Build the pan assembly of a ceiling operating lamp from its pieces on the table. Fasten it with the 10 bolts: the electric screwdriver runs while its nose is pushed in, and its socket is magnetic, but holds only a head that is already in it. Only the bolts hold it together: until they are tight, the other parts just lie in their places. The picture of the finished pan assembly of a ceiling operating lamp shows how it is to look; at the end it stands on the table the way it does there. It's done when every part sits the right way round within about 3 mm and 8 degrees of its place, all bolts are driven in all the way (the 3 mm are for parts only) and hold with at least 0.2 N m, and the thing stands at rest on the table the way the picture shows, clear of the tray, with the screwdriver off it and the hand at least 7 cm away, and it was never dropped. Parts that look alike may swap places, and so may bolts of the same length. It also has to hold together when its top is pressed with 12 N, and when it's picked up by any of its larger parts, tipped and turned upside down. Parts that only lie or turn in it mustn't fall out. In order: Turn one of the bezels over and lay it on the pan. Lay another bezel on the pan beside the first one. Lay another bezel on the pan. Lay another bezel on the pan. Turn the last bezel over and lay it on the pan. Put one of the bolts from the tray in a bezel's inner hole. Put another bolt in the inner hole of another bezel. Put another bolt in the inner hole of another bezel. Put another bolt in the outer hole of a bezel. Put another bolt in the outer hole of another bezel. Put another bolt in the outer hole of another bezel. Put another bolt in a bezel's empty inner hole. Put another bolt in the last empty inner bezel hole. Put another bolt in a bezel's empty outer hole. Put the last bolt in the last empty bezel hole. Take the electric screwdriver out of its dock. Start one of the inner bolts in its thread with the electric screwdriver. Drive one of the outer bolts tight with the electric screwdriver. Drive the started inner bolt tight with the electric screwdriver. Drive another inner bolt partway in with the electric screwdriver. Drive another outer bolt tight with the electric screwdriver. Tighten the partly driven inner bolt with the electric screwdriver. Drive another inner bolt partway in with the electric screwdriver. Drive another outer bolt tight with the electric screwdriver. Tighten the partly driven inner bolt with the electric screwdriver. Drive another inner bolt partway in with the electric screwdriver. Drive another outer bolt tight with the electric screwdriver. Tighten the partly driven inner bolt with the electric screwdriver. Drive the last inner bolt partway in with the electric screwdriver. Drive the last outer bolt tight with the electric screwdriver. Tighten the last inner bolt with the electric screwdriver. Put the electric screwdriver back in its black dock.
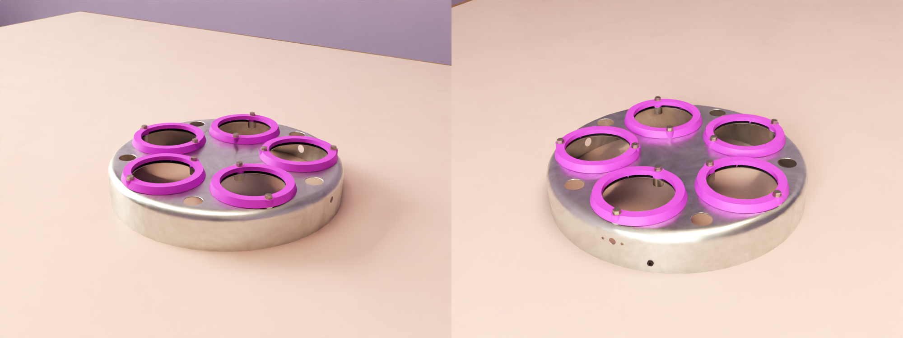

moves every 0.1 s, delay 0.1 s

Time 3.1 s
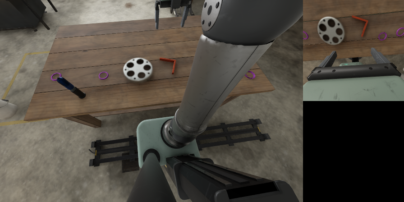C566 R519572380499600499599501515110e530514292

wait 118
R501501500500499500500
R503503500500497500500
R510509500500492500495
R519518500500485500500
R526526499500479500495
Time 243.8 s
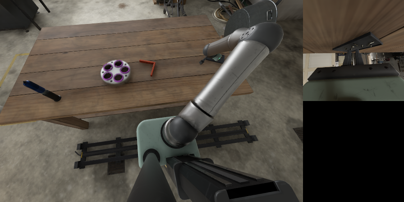C566 R635649417568561542446502584012e585552329

R502506500
R501506500
R500505500
R500503500
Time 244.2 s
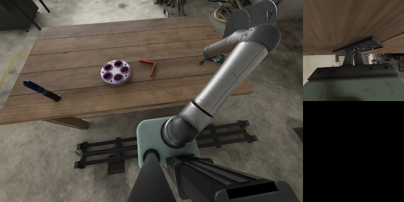C566 R635652417568561542446502584012e586554330

hold
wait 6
R500501500500500500488
hold
hold
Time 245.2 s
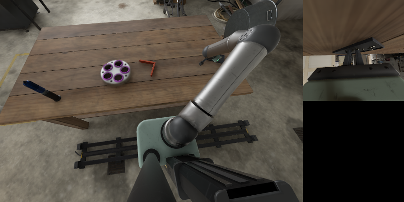C566 R635652417568560542446502584007e586554330

hold
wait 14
R500501500500500500514
R500501500500500500507
hold
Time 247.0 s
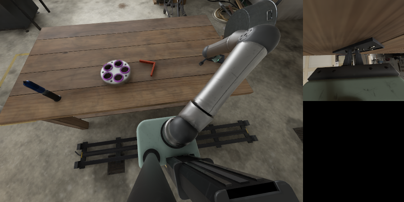C566 R635652417568560542446502584018e586554330

hold
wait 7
R500500500
R500497500
R499492500
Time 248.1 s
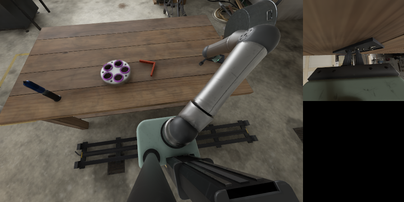C566 R635652417568560542446502584013e586554330

R499487500
R499485500
R500487499
R500492499
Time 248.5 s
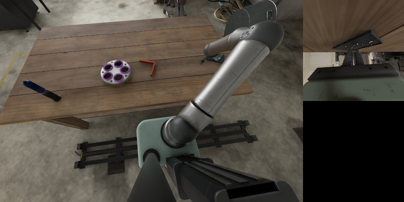C566 R635647417568560542446502584013e584550328

R501495500
hold
hold
hold
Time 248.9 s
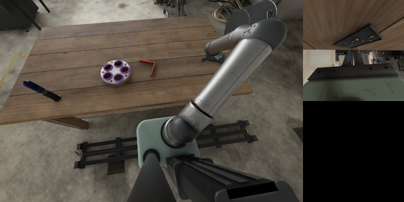C566 R635645417568560542446502584013e583550327

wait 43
R500499500
R500498500
R500494500
R500490499
R497490498500501500500
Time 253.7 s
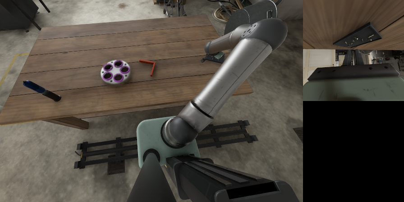C566 R635644417568560542446502584013e583549327

R494494497500502500500
R494504497500502500500e500502501
R496514498500502500500
R500519500
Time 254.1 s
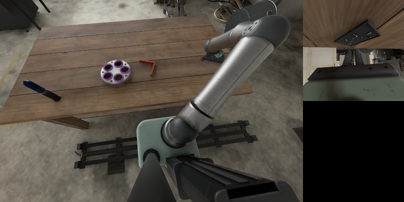C566 R633641416569560540448502586013e582547326

R503516502500501500500
R504511501
R502506501
R501503500
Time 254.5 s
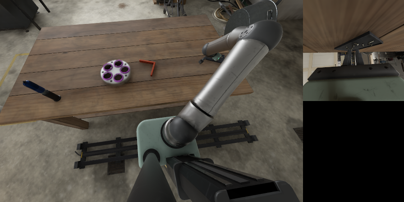C566 R634648416569560539450502586013e583551329

hold
hold
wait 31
R500500501
R501502502
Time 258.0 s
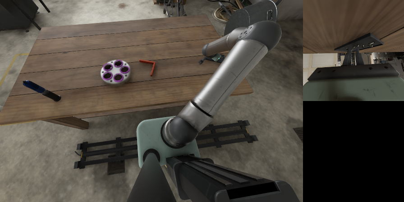C566 R634649416569560539450502586013e584552330

R502505502
R502506502
R501506501
R500505500
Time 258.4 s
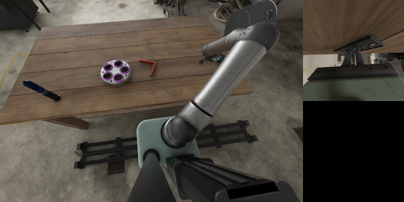C566 R635651417569560539450502586013e584554331

hold
R500501500
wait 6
R500501500500500500487
hold
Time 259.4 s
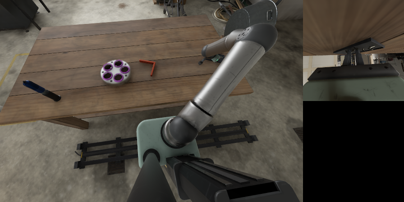C566 R635652417570560539450502586013e584554331

hold
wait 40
R500500500
R499495501
R498486500499501501500e499492495
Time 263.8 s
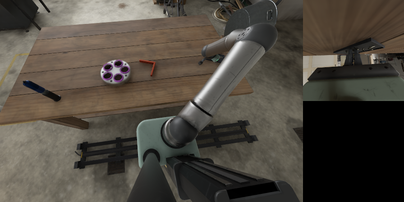C566 R635651417570560539450502586006e584554331

R493479499499504501500
R485477498498509502500
R472479497497515505500
R461483493496522507500
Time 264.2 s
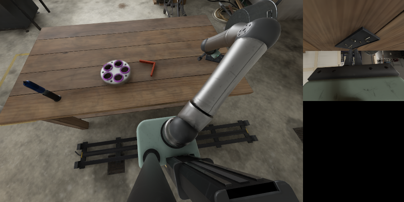C566 R628642416571564528461502592006e579549330

R454487491495527509500e482502514
R450489492496528510500
R450489491496529510500
R449487491497529510500
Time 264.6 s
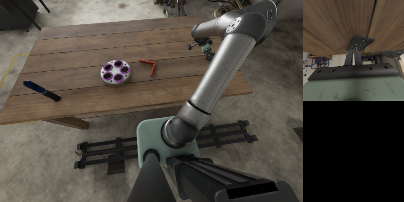C566 R609637412568574500496504600006e573549335

R449487491499529511500e488509513
R451490490500529511500
R451494491500529511500
R450495491501529511500
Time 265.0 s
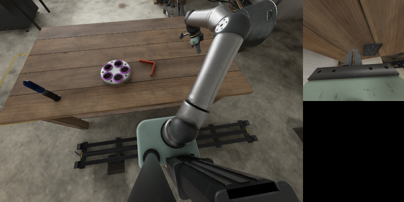C566 R583632408545584471542509590006e566553342

R450497491503529511500
R450500491504529510500e499500500
R448502490505529509500
R447502489506529509500
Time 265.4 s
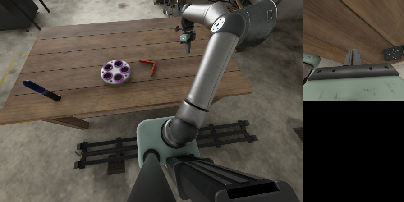C566 R563631404521590463571512569006e564553342

R447501488507529509500
R449500487508529509500
R451499487508528507500e501477479
R450499487509528506500
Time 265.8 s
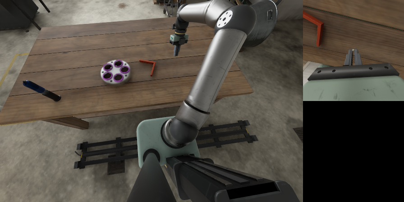C566 R539631400494595470592517536006e563546337

R448500488510529506500
R448499489511529505500
R449500490511528503500
R450501489511528502500
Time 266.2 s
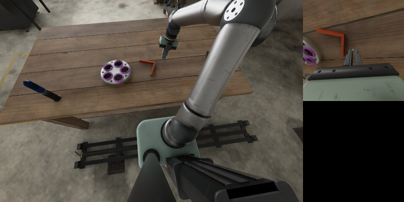C566 R513632395478597494597521493006e556532324

R450501489511528501500
R450500490511527499500
R450501491510526498500
R454501492510524498500e458490485
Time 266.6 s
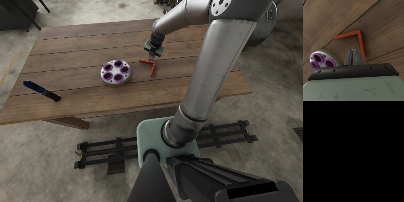C566 R493632392480597516589524462006e543525317

R457501492509522497500
R459501492508521496500
R460502492508521496500e458501492
R459502492508522496500
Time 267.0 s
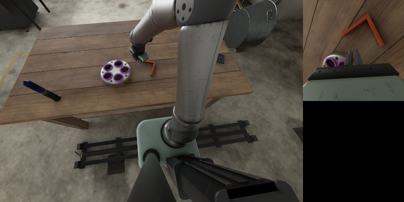C566 R475633389493594533574527438006e524522311

R454502492507523494500
R449502492507525492500
R448502493507525492500
R451504493506523492500
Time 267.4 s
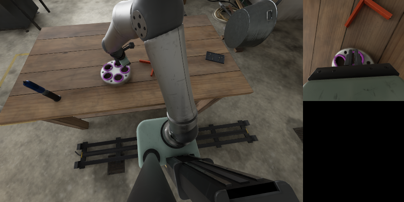C566 R452634386519589542547529417006e497529311

R460507493504520493500
R471511494503514495500
R485513497502508497500
R495513499
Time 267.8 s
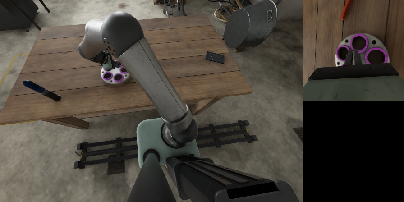C566 R439637384535585540530530410006e483539313

R499509500
R500504500
hold
hold
